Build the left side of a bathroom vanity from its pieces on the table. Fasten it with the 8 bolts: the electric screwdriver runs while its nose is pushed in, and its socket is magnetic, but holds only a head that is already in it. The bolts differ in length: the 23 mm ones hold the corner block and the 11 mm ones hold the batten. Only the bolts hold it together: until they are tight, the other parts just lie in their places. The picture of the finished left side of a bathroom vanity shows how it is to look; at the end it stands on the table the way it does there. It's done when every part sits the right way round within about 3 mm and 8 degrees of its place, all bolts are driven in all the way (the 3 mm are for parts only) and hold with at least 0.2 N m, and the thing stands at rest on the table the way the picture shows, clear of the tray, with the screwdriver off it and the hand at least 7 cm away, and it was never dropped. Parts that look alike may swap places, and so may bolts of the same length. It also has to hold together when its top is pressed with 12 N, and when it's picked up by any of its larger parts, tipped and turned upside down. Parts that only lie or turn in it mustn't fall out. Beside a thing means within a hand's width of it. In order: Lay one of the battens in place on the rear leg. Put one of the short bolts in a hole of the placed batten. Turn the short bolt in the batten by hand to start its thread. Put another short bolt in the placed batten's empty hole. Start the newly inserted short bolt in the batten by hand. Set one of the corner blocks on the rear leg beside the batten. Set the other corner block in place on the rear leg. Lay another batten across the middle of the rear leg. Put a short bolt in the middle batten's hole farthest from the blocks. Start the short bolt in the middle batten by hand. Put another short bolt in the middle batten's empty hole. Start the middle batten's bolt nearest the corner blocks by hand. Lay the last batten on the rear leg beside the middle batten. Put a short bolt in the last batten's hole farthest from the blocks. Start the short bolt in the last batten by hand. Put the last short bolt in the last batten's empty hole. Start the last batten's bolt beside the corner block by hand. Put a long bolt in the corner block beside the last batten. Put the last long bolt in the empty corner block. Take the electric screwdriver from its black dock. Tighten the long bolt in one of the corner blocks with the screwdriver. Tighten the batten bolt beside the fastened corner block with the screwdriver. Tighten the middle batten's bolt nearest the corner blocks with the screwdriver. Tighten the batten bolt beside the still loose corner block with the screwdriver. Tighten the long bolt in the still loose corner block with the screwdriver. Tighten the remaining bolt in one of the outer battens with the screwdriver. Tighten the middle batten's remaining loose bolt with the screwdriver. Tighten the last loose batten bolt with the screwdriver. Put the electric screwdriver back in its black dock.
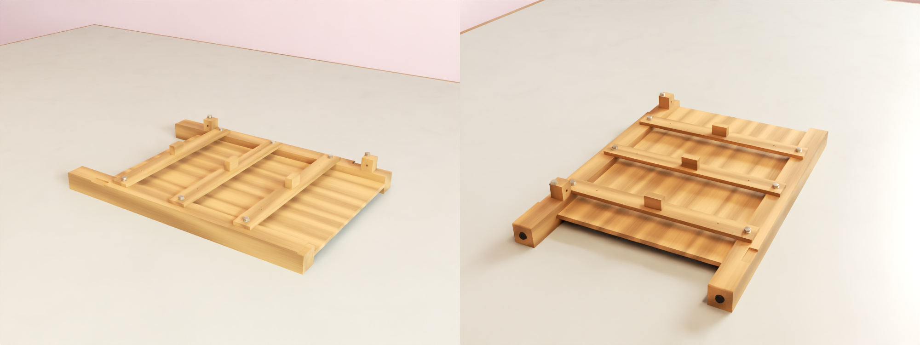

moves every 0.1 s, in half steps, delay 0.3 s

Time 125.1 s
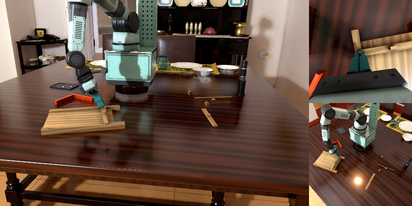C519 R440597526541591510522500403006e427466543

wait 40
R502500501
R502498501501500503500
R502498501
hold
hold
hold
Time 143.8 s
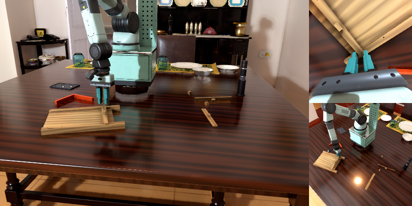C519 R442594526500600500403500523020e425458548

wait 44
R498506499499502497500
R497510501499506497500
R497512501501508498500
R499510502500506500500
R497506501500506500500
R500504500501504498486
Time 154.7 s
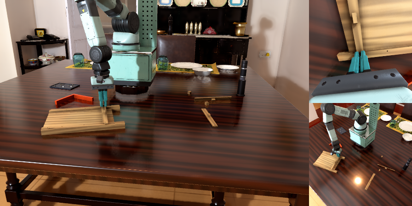C519 R441597527500600499401500487006e425461547

R500502500500594500500
R500502500500596500500
R500502500500596500500
R500502500500594500500
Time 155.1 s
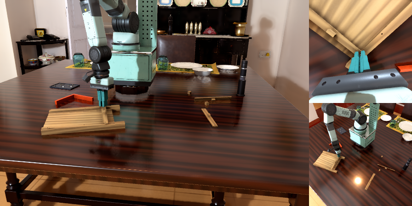C519 R441597527500600499417501556006e432459545

R500502500500594500500
R500500500500596500500
R500500500500596500500
R500502500500594500500
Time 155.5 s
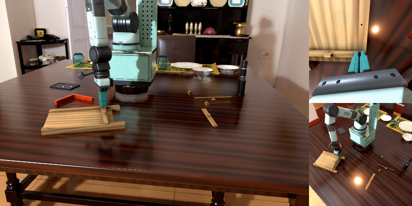C519 R441597527500600499474501596007e439458543

R500502500500596500500
R500502500500594500500
R500502500498594499500
R501502498498596499500
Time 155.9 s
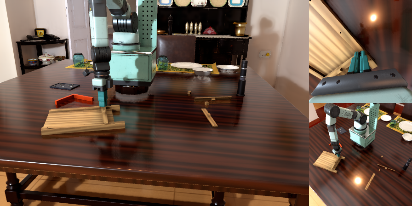C519 R441597527499600499544501590007e442458543

R501500498501596498500
R501500498501594498500
R500502500498594499500
R500502500497594501500
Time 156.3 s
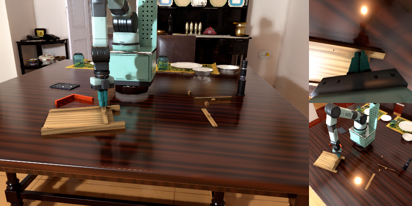C519 R441597527499600499592501539007e444458542

R500502500500594500500
R500500500500594500500
R500500500498594499500
R500502500498592499500
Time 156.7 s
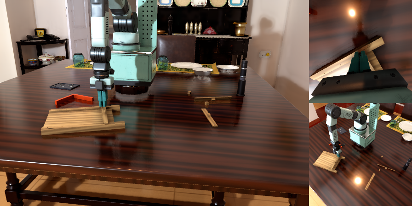C519 R441597527499600499595501469007e446458542

R498502499500594500500
R498502499500596500500
R498502499500594500500
R499502502500594500500
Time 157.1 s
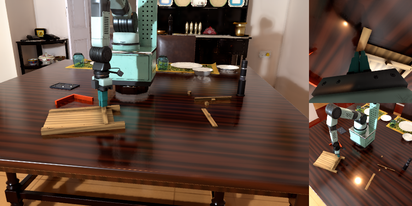C519 R441597527500600500544500410007e447458542

R499502502499594502500
R499500502499594502500
R500502500500594500500
R500502500498592499500
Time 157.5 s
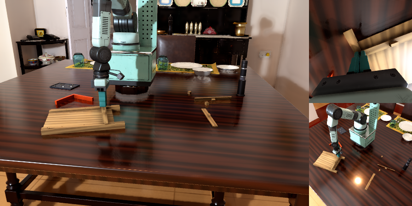C519 R441597527500600499475499403007e450458541

R500502500498594499500
R500502500501594498500
R500500500501594498500
R500500500500594500500
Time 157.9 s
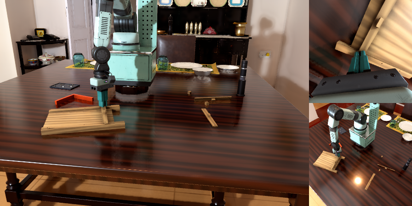C519 R441597527499600499423499436007e453459540

R500502500500596500500
R500502500500596500500
R500502500500596500500
R500502500500582500500
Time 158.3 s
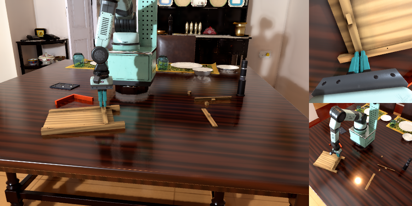C519 R441597527500600499400500502007e462461539

R500502500500546500500
hold
hold
hold
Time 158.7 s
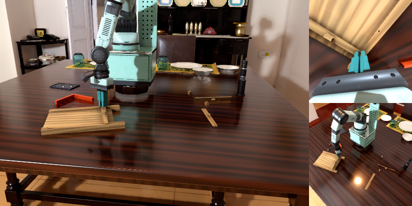C519 R441597527500600499421500561007e467462539

hold
hold
R500500500502498501514
hold
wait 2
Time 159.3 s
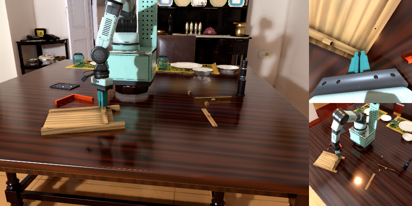C519 R441597527500600499422500563007e468462539

hold
hold
hold
hold
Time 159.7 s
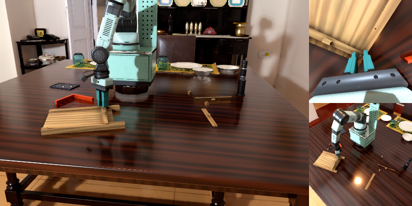C519 R441597527499600500422500562021e468462539

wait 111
R499490502
R494468506504498498500
R481452518513494494500
R461452541528490490500
R440456561536486490500
R431466574534486489500
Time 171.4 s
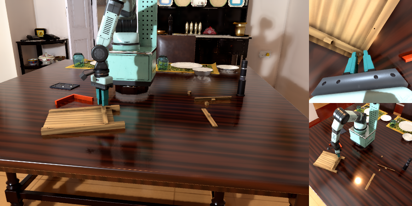C519 R440593528500600502421499561021e471459541

R427476576528488490492
R426484578524490492500
R429488580520490492500
R432490584517490492500
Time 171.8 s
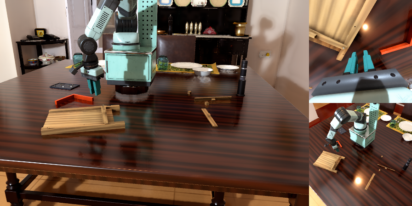C519 R425584543507596527415492552021e467461539

R433490585516492494500
R435494586516492494500
R434498591513490494500
R440502590512490493500
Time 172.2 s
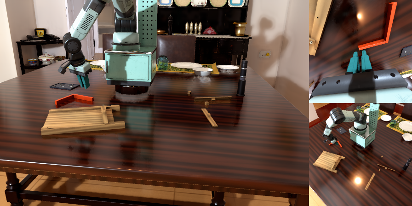C519 R410581560510591540411490544013e455464537

R444502588512492493500
R445504586511492495500
R448504585511490495500
R453506589511490495500
